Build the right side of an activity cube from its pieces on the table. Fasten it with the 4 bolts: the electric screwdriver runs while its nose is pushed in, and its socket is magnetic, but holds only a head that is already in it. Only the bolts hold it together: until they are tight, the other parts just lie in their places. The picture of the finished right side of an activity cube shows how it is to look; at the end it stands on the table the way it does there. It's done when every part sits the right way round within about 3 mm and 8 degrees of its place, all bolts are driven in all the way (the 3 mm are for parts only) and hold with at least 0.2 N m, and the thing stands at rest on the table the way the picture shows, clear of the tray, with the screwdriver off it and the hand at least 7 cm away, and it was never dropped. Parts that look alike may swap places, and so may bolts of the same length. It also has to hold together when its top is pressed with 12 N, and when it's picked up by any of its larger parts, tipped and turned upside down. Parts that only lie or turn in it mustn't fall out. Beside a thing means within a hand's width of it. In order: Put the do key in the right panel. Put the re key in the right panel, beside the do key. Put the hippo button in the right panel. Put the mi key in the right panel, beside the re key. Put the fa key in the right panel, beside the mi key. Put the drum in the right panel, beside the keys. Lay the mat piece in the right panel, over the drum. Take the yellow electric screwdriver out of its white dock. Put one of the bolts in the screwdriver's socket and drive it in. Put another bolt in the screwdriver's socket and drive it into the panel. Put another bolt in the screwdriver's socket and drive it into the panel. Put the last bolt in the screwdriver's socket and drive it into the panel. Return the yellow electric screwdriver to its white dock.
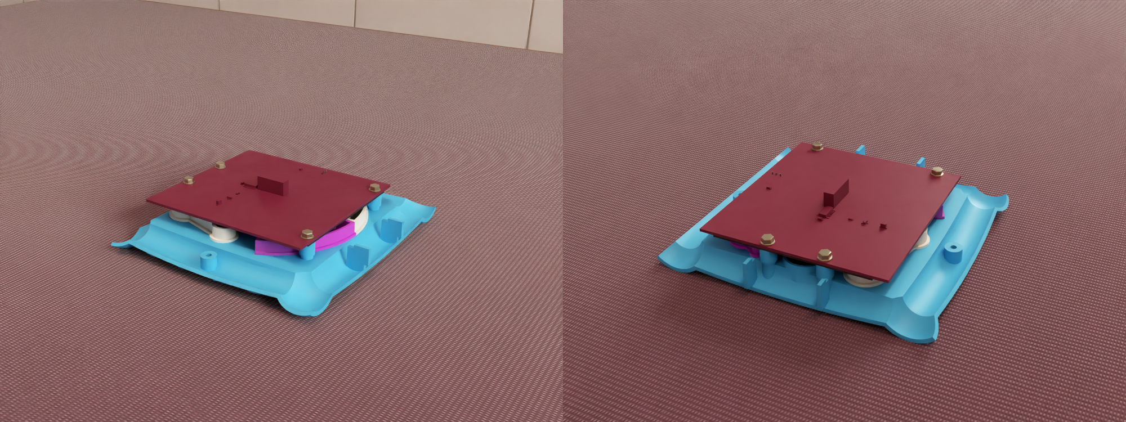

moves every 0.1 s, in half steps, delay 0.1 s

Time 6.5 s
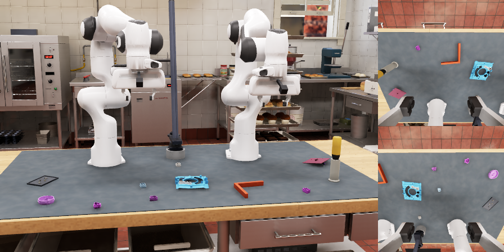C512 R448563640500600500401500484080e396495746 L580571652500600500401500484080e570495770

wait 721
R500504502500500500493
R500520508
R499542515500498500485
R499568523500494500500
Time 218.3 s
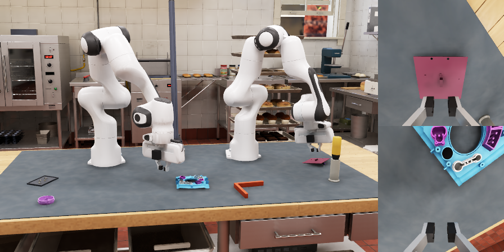C512 R467638656501600499581499441018e404508710 L658646759515598490575482437020e596503758

R398494468502488502500
R398492468500490502494
R403494469500490500500
R404496466500490500500
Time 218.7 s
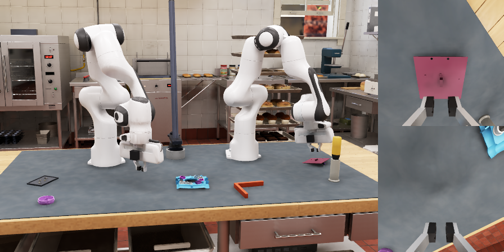C512 R445637650500600500586500449012e397504714 L658646759515598490575482437020e596503758

R405498468500490502500
R403498469500492502500
R401500469500492502500
R400500467500492502500
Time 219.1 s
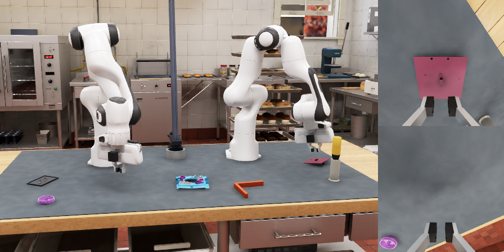C512 R424637643500600500590500456012e391503716 L658646759515598490575482437020e596503758

R402500465500494500500
R403502462500494500500
R404506464500494502500
R404508466498494502500
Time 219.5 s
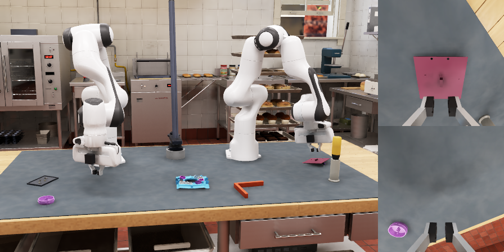C512 R404637636500600500592500462012e384504715 L658646759515598490575482437020e596503758

R405510468498496500500
R405510468500496500500
R402512467500496500500
R402514465500496502500
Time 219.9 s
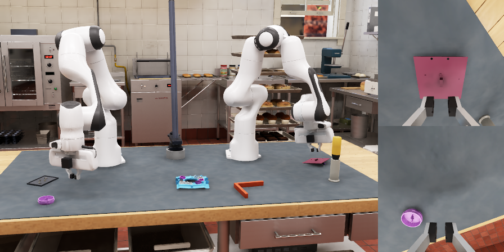C512 R383639629500600500594500466012e376507712 L658646759515598490575482437020e596503758

R409520467
R418526472498498500500
R436530482
R461530490
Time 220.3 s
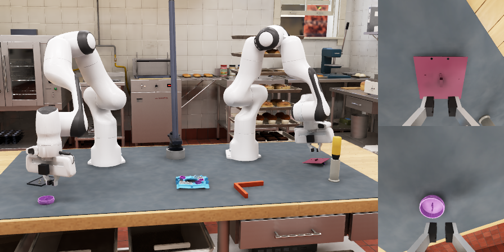C512 R364644622500600500595500468012e367513707 L658646759515598490575482437020e596503758

R485520495
R495508497
hold
hold
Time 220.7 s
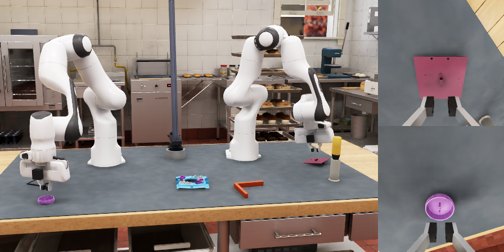C512 R360647621500600500595500468012e363516705 L657646759515598490575482436020e596503758

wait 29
R500504500
R498518500
R497534503502500500500
R495542503
